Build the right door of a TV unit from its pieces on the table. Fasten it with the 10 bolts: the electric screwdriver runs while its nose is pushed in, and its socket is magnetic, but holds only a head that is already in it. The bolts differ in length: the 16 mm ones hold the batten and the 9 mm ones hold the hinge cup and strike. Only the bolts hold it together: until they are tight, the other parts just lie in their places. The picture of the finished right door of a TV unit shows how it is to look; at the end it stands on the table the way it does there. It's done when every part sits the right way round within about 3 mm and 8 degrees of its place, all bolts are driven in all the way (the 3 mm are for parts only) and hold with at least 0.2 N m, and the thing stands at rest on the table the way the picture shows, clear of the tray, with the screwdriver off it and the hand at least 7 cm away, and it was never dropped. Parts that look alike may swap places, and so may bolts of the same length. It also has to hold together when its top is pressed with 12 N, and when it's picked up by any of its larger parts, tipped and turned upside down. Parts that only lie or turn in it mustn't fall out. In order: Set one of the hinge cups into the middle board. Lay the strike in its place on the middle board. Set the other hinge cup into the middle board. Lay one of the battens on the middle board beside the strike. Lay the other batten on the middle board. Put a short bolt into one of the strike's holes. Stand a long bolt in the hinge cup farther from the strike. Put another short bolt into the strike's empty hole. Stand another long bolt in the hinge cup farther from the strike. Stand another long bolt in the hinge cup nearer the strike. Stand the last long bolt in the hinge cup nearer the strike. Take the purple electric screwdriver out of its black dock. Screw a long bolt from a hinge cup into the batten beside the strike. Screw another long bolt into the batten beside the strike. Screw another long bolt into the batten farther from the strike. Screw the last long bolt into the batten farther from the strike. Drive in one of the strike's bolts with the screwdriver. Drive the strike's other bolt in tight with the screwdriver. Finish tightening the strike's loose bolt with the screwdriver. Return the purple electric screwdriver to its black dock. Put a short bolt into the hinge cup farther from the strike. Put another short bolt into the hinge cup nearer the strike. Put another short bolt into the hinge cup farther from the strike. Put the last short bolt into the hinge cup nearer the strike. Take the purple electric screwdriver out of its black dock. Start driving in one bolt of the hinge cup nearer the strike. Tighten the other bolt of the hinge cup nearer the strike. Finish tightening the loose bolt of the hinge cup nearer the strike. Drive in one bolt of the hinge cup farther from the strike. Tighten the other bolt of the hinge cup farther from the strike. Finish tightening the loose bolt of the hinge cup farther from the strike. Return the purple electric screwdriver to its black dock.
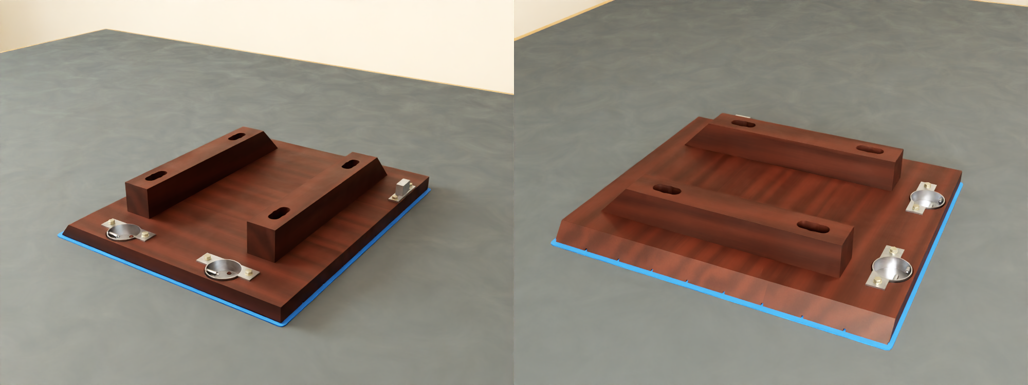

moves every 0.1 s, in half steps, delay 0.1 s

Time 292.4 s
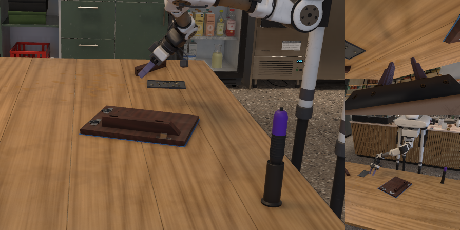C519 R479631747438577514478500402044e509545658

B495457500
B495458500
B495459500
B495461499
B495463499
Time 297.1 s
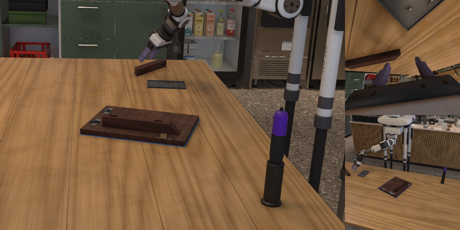C519 R479632812447579532448500414066e509543713

R503506528498540498500e504480506
R501502530500538496500
R501502528498538496500e502482512
R503504528498540498500e498494512
R503506528498540498500e496502512
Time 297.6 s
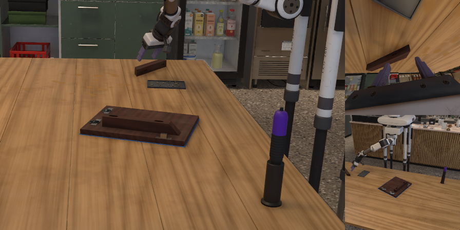C519 R479633819463581546422500438066e510538715

R503506528496538498500e496504514
R505504528496538498500
R505502530498540498500
R503500530498540498500
R503504530496540498500
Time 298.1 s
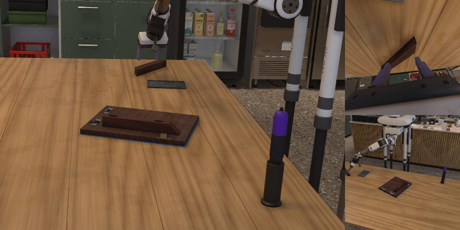C519 R480635826482582554405500469066e509538720

R503504528496540500500
R503504528498540500500
R505506528498540500500
R503508530496540500500
R503506530496540502500
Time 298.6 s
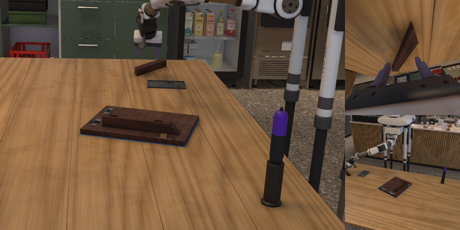C519 R481635834502584554400500504066e506554722

R503504530496540502500
R501504528496538502500
R501504530496538500500
R501502526498536500500
R502502520498530502500
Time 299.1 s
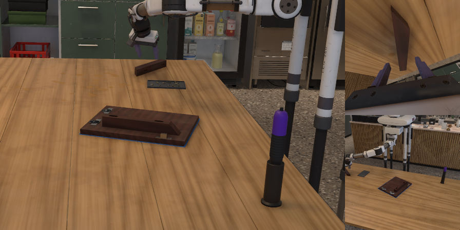C519 R481637841520586547408500538066e505564734

R502502512498518502500
hold
R500500502500502500500
hold
hold
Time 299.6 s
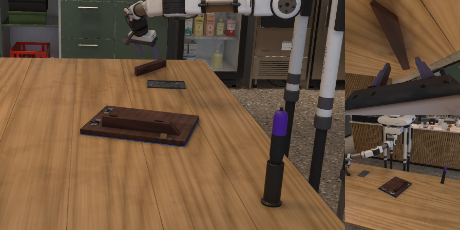C519 R481637844526586543415500552066e505567740

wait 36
R500502500500500500478
R502514502
R506526506
R510536512
R512540514500498500500
R510538512
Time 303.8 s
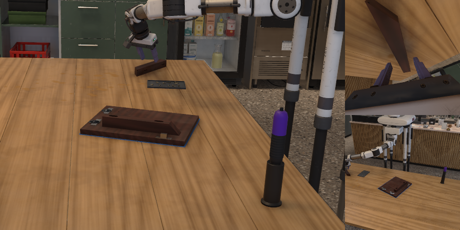C519 R482642845526586543415500552050e506569742

R508532510
R506526510
R504518508
hold
R500502502
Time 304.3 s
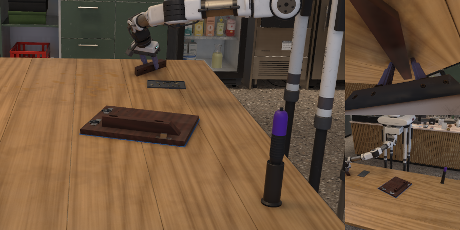C519 R484649848526586543414500551044e507574745

hold
hold
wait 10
R500500500500500502460
R500500500500500502460
R500500500500500500460
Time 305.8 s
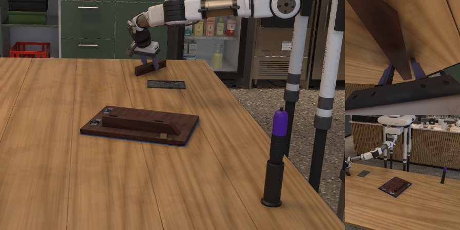C519 R484650848526587543414500551044e507574745

R500500500500500500460
R500500500500500500490
R500500500500500500490
R500500500500500500490
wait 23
R500498500
R500486500
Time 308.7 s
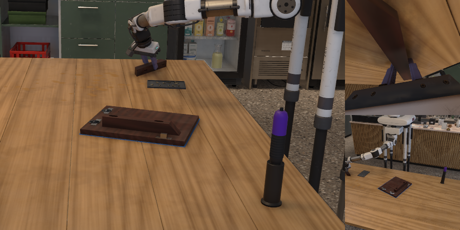C519 R485650848525587543414500551032e507574745

R498470498498502500500
R494452486492508504500
R491444470488516508500
R489450458482524512500
R487460452480528514500
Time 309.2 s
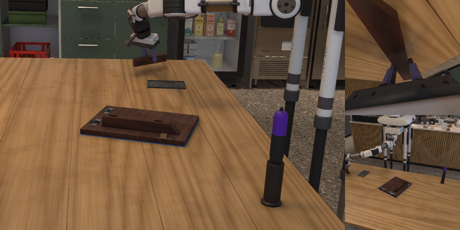C519 R483640844525590536418499558032e506567744

R485464452478530516500
R485464450480530518500
R489464450480530518500
R489466448480530520500
R487468450482530520500
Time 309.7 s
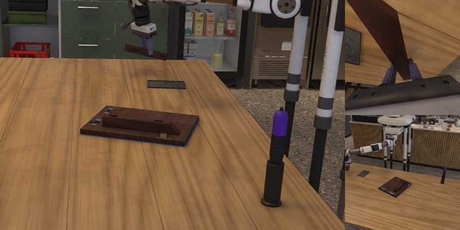C519 R480630831516598514437500578032e506555743

R485468450484528522500
R485468450486528522500
R485468450486528522500
R487470450488530522500e509448472
R485474450491530524500
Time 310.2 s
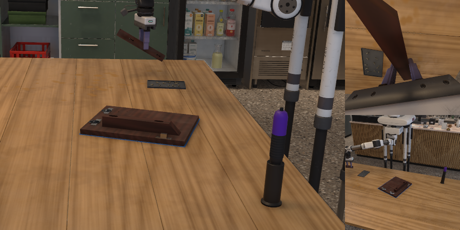C519 R476622818497600499459500591032e507543738

R485476450491530526500
R485480448493528526500
R485484450493528524500e507484446
R485488450495528524500e505498438
R487492450497528526500e506510430
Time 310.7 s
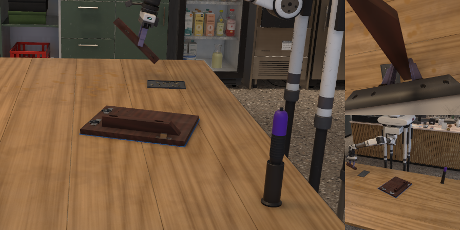C519 R472617805474596496485500599032e510532726

R487492448499530526500e512506426
R487494448501530526500
R487496448501528526500e518504424
R487502450503528526500e520524418
R483506450505528526500
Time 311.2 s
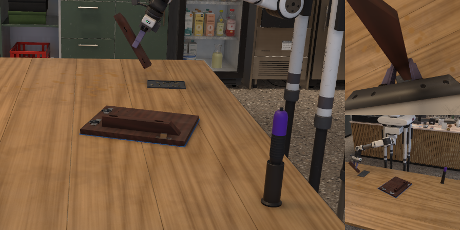C519 R468615792452587506512500599032e513533708

R483506450505530526500
R485502452507530526500
R485502452509530526500
R483506450511528526500
R485508450511528524500
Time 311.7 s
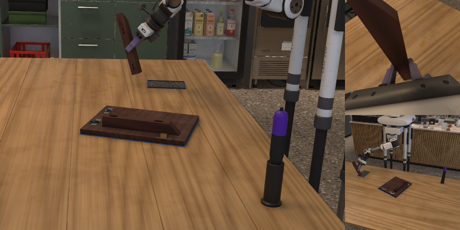C519 R463617780437573526538500593032e521538686

R487510450513530524500
R487512450515530524500e566568413
R487514450514528522500e572590418
R487522458512524518500e565596437
R491530470510518514500e551588459
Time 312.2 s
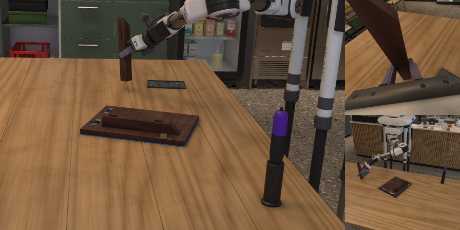C519 R460620767434555550560500580032e537553665

R496528484e530566479
R500526496502502502500
hold
R500508502500500500500
R498500500
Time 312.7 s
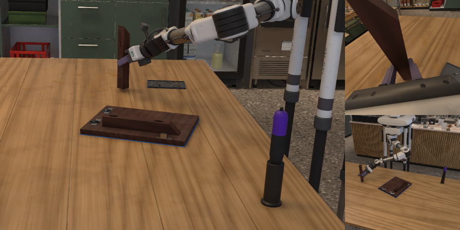C519 R459625764434550556565500576032e544568659

R500500500
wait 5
R500500500
R500502500e504514498
R498504500
Re506520498
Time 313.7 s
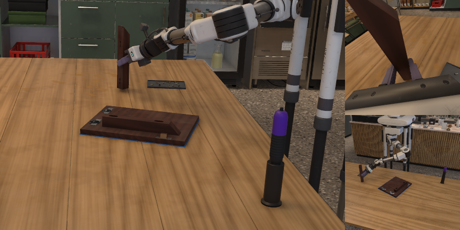C519 R459626764434550556565500576032e544569659

R498500498
R500502498e508518498
R500504498
R500504500e508520498
hold
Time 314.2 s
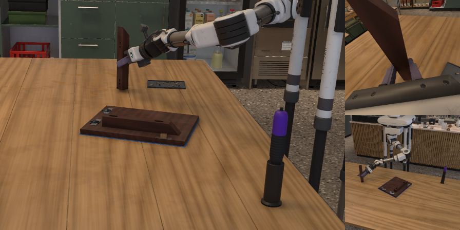C519 R458627764434550556565500576032e545573659

R500502500e508520498
R500500500
hold
hold
hold
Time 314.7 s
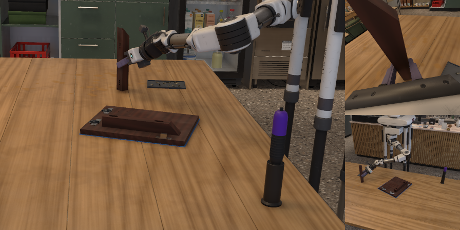C519 R458627764434550556565500576032e547576658

hold
hold
hold
hold
hold
R500500500500500500515
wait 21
R504498496
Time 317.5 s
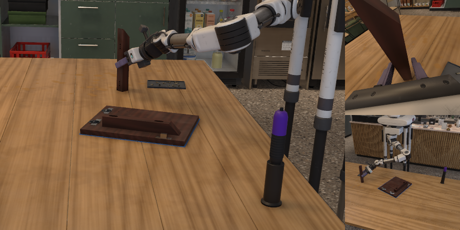C519 R458627764434550556565500576047e546576658

R512490490e520504490
R522480482e532502481
R529470473
R529470473498496496517
R524472481492486488500
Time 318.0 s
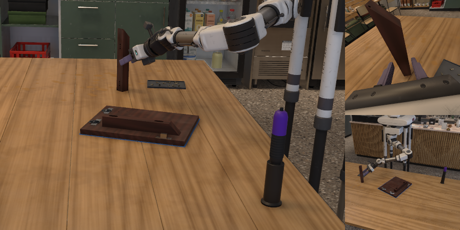C519 R463623760434550556565500576047e552575655

R516482494488478482500
R506492504486474480500
R500496506486472478500
R498498508485472476500
R498498506487472474500
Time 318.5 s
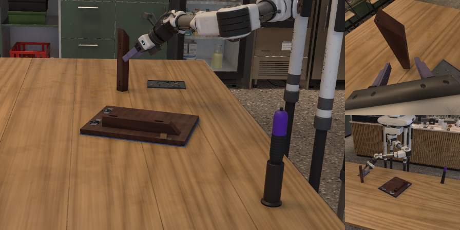C519 R466619759434566536547500588064e546567657

R496498506489472474500
R496498506491472474500
R498498508491472476500
R498498508494470478500
R498498508496468478500
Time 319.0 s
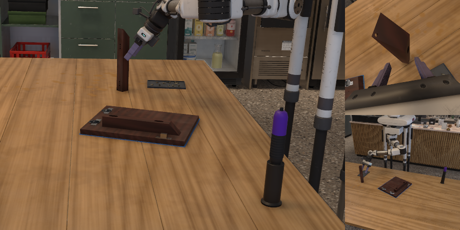C519 R465619761445582514523500597064e532559668

R498498508498468480500
R498496510500466484500e467500541
R498496510500464490500
R498498510500462496500
R496496510498462500500
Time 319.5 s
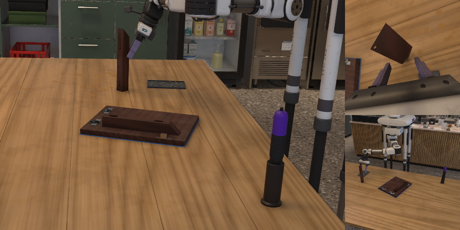C519 R465618763456590497492499600064e523557679

R498498510498462504500
R498498510496464510500
R498500510494466514500
R498498508492468518500e475504543
R498498508490468520500
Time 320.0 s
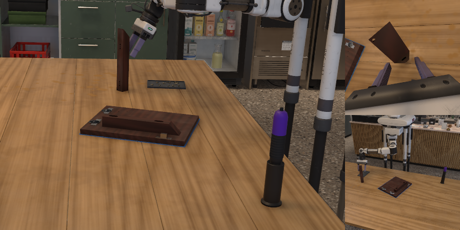C519 R465618765453586479460500592064e516556690

R498498508490468520500
R500500508488470518500
R498498506486470518500e477478565
R498500508484470518500e478464574
R498498508484470516500e482464578
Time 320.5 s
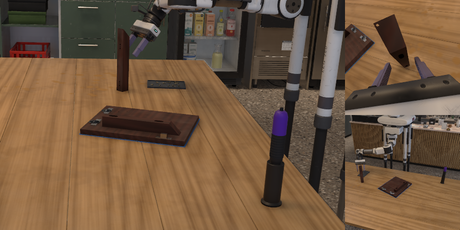C519 R464618767448574457436500577064e510555704

R500498508486474512500e488468570
R500498504490480510500e493476554
R500498502494490506500
hold
hold
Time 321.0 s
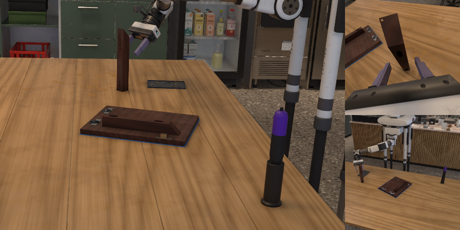C519 R464617768450564442424500565064e507548719

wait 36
R498500500500500500478
R494508496e500494500
R490518490500502500500e502490502
R488528484500504500500e502486502
R486534482
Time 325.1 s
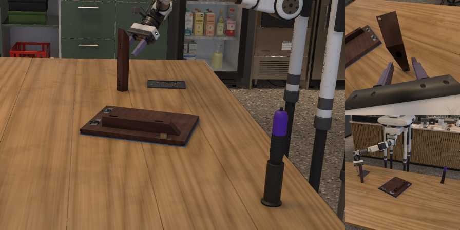C519 R463619767450564442424500566042e507547720

R484530482500502500500
R488528482
R490518486500502500500
R492514488
hold
